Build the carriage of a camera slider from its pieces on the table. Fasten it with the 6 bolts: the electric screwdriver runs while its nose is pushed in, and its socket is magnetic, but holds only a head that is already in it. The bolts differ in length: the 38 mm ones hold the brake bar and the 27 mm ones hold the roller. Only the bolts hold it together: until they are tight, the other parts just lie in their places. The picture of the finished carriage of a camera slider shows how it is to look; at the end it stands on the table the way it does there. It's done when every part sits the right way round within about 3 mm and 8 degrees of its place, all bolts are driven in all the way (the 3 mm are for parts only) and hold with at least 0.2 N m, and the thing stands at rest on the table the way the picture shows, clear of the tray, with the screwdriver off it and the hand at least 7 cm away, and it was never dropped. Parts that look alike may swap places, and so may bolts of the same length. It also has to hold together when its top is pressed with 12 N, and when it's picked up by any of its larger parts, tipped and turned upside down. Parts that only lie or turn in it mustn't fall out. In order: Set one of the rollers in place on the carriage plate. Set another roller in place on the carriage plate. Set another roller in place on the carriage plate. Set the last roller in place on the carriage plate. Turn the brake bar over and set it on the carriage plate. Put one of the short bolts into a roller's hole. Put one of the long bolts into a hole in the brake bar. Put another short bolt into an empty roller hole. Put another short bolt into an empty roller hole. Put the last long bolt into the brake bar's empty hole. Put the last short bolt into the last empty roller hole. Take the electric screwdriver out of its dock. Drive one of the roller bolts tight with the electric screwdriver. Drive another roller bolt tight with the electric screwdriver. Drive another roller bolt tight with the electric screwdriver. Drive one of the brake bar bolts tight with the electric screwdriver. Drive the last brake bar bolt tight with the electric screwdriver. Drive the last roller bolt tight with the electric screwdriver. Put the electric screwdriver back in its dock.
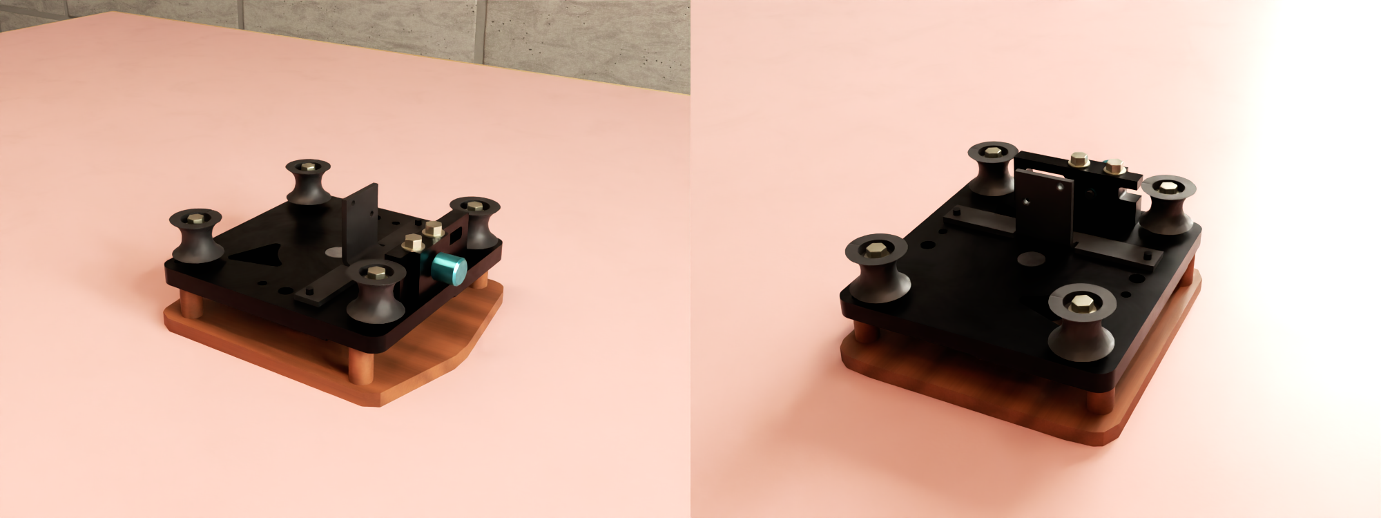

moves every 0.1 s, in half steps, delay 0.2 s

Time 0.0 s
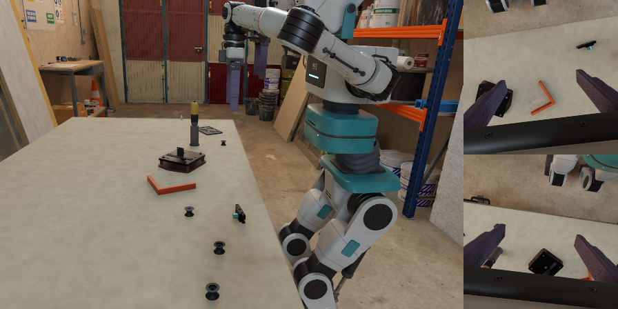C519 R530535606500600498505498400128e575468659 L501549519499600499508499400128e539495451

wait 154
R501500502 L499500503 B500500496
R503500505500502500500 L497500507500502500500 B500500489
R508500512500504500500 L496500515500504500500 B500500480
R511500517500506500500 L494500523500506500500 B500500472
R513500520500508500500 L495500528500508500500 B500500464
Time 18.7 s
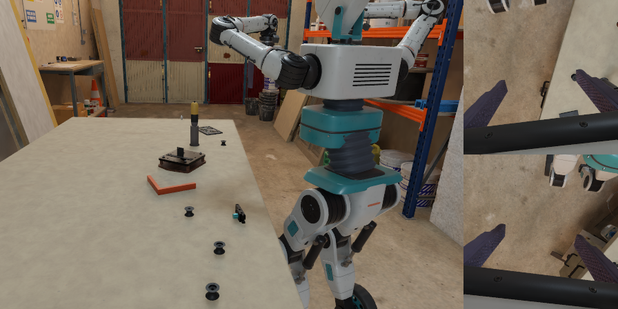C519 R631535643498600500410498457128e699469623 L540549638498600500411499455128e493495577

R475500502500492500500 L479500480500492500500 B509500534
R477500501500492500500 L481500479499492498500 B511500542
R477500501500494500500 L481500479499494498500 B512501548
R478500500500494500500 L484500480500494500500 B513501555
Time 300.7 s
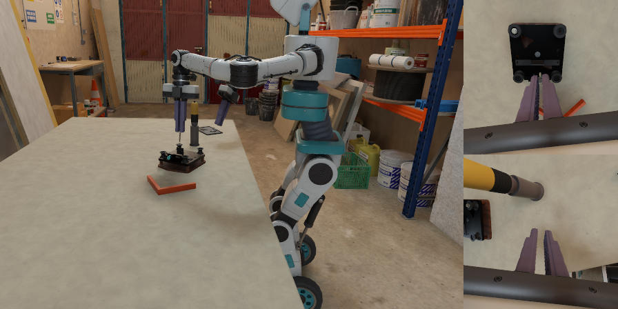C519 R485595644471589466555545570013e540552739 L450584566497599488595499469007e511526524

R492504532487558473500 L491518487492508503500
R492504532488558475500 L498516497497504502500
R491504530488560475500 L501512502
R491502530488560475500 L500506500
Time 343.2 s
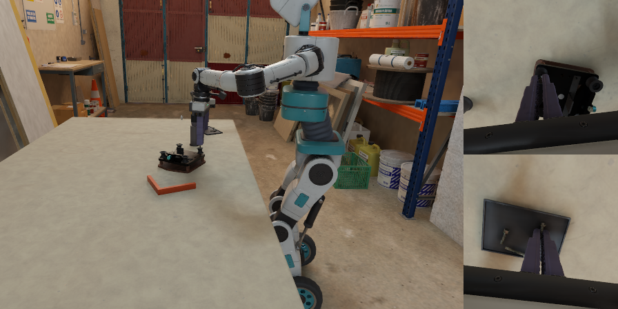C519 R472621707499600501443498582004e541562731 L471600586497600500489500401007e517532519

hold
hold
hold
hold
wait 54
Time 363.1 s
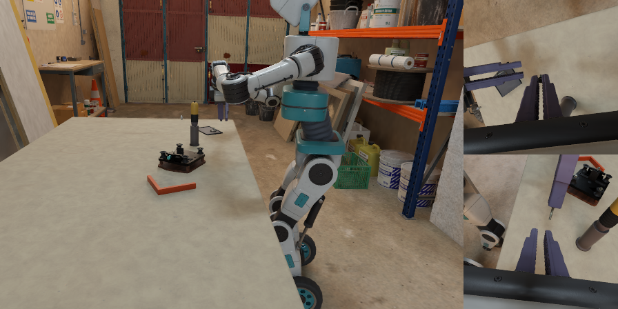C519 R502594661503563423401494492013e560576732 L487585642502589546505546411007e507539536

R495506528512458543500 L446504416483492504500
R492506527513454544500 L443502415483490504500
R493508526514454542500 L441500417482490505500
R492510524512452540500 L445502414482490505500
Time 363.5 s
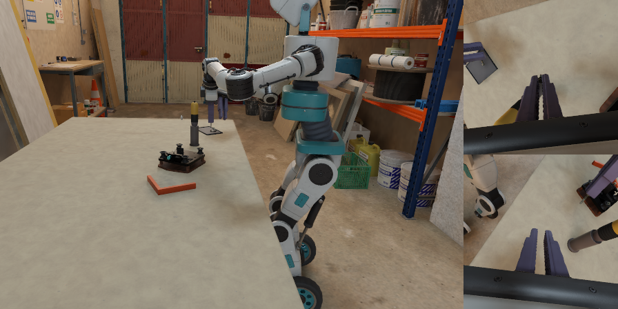C519 R500596668504570429412470465013e558573734 L477586626497593537509537408007e509536530

R494510523514450539500 L445504414482490505500
R494508523513450537500 L444504417483490507500e508480483
R495508525512448535500 L441502419483490507500
R495508528512446533500 L437502414484490506500
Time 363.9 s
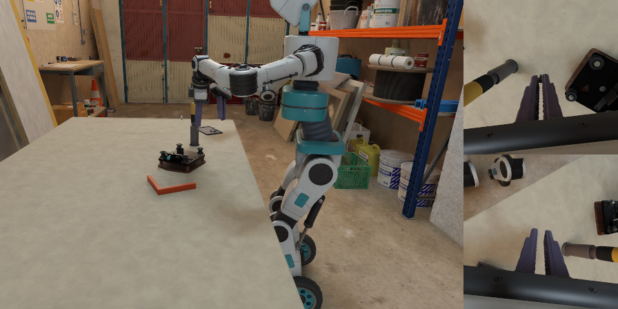C519 R496600677507580440449451429013e553568736 L462586605490597522516524404007e512531524

R493508529512444533500 L437502410484490506500
R493508529511444531500 L439502409483490507500
R492508532512444528500e487464516 L442502414484490508500
R493510529512442525500 L447506422486492507500
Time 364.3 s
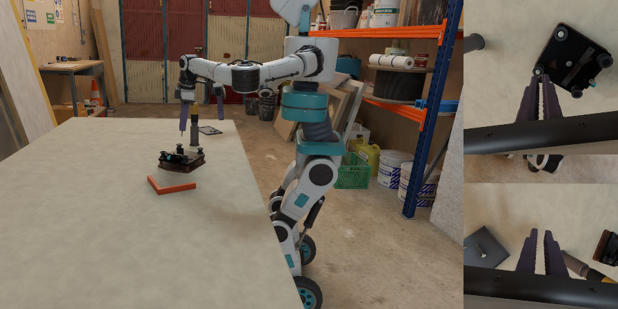C519 R492601683509586450490451413013e551566738 L450587588486598511521514403007e513529523

R493508526511442524500e485472510 L455510434487492506500
R493510526510442522500 L466516453490494507500
R491508530512440521500 L476518468493496504500
R493506529511438519500 L488518482497498502500
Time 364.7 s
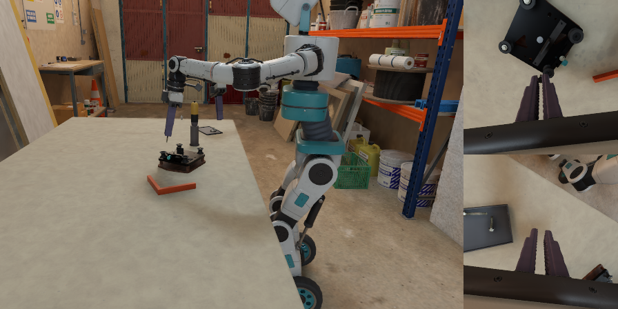C519 R487602690511592463538461416013e548559740 L439589572481598500527506404007e513527522

R493506526510438515500e484470508 L496516493
R493508529511438512500 L499512498498500501500
R492510532511438512500 L500506500
R493508529509438510500e489480502
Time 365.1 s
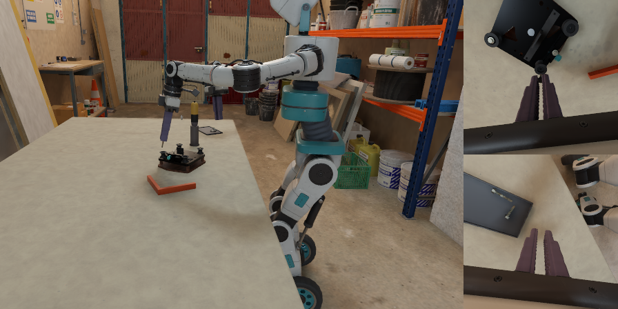C519 R483603694514596477577475441013e544554741 L436593569479598498528504404007e513528522

R492504527508438509500
R492506527509436506500
R493508526509436503500
R493506526508442502500
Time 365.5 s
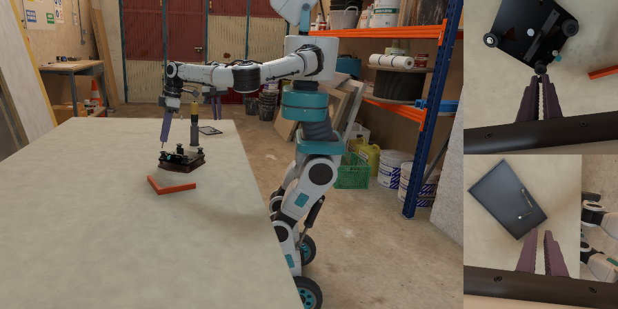C519 R480604698515599492598484489013e541549741 L436593569479598497528503404007e513529522

R496506522507448500500
R497504517506458498500
R496502512506470498500e491482501
R499502510504482499500
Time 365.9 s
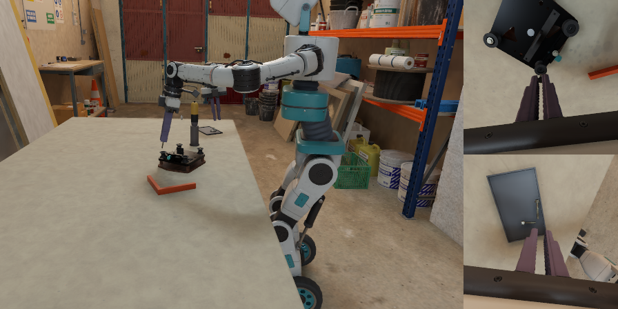C519 R479606701516599504595484528013e538546741 L436593569479598497528503404007e513529522

R498500508500492500500e499484506
hold
R500500500500500500500
R502502499
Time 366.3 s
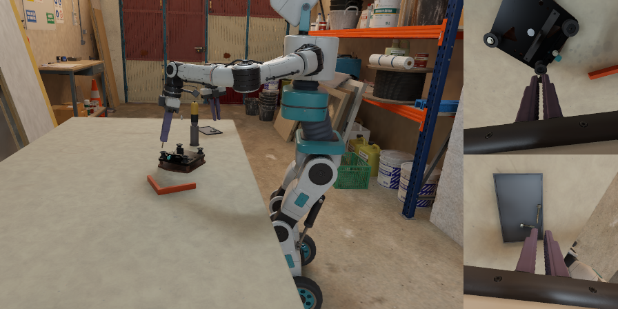C519 R479606702516599507592483536013e538543741 L436593569479598497528504404007e513528522

hold
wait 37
R499506503 L501504502
R496514505 L501510502503500501500
R492524510500498500500 L503516501
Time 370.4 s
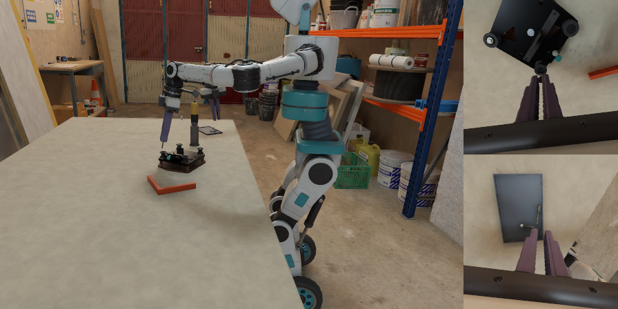C519 R479606702516598507592483536013e538543741 L436593569479598497528504404007e513528522

R488534515 L503518501
R488542518 L501514502
R491546516 L499510503
R496540512 L498508501
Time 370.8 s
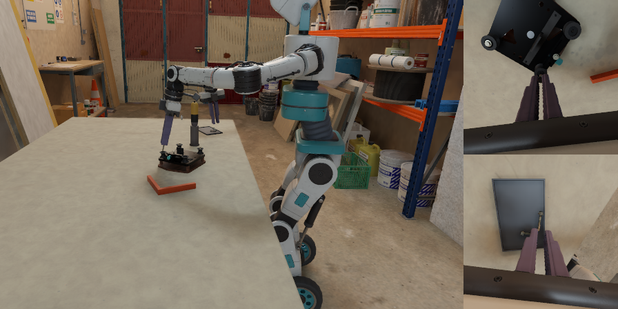C519 R477614705516598507591482537013e538545740 L437597569479598499528505404007e514530522

R498530508 L498508501
R501520504 L501506502
R504512502
L503504498
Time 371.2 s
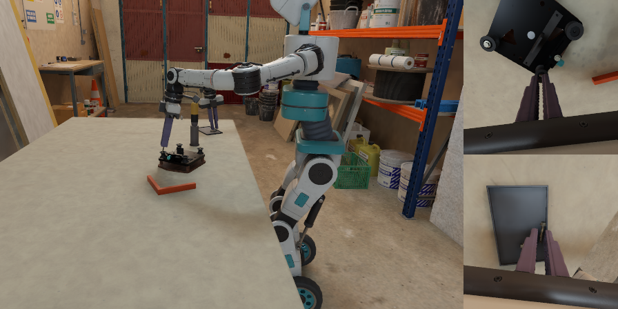C519 R476620707516598507591482537013e539547740 L437598569479598499528505404007e514530522

R500502500500500500487 L505504497
hold
L503504498
L500500500
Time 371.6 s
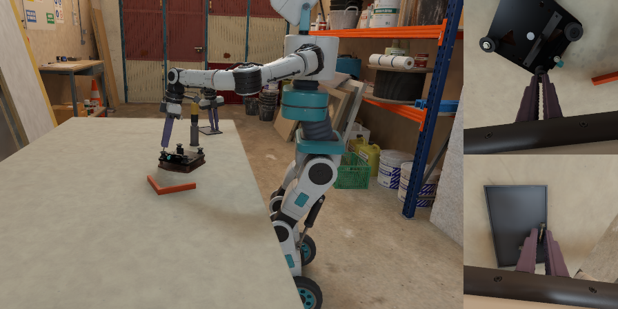C519 R477621707516598507591482537013e539548740 L437598569479598499528505404007e514530522

L501500502
L501500504
L502500506502500499500
L501500504502500496500
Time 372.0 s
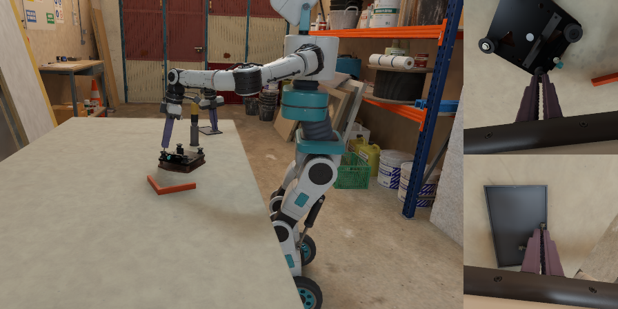C519 R477621707516598507591482537004e539548740 L438599569479598498528505404007e514531522

L500498500502500492500
L499500498501500487500
L499500498500500486500
L497502499500500486500
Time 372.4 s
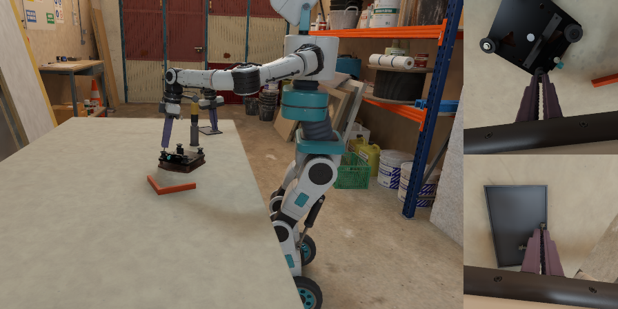C519 R477621707516598507591482536004e539548740 L437599569483599499528504404007e513531523

L496502501502500484500
L493502500502500484500
L493502500500500486500
L494504499
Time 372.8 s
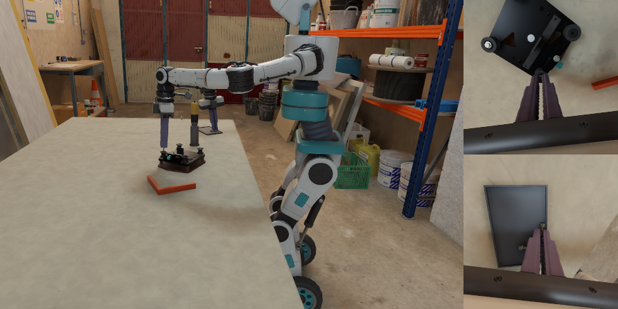C519 R477621707516598507591482537004e539548740 L436599569495600500529502404007e509530529

hold
L500502500
hold
hold
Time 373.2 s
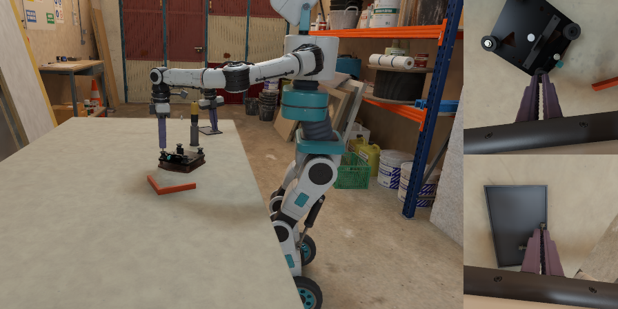C519 R477621707516598507591482537004e539548740 L435600569500600500529500404007e506530533

hold
hold
hold
hold
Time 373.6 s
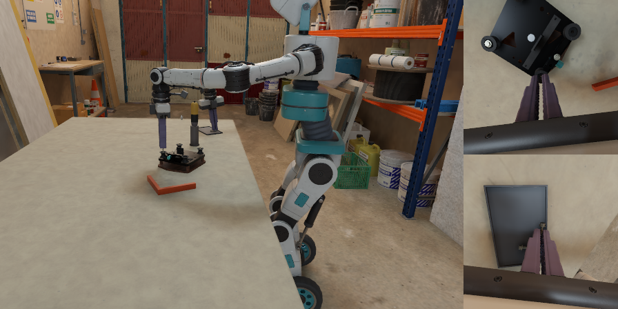C519 R477621707516598507591482537004e539548740 L435600569500600500529500404007e506530533

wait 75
R500498500 L500504500
R500494500 L500508500
R497484499500498500500 L500508500
R498476497498496501500 L500506500
R504472488497490502500 L501508502
